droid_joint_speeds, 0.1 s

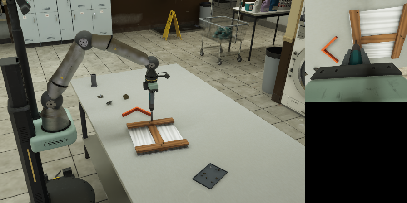R joints 12 27 -8 89 4 63 -12, 559 -169 166, 0 -1 -100, -16 -99 1, 27. Torso joints 404. Base. Camera -35 -1540 919, 36 82 -45, 92 -40 0

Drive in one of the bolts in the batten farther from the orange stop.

[0.17, -0.01, 0.25, 0.01, -0.13, -0.01, 0.11, 0.99, 0.002, 0.000, 0.000, 0.00]
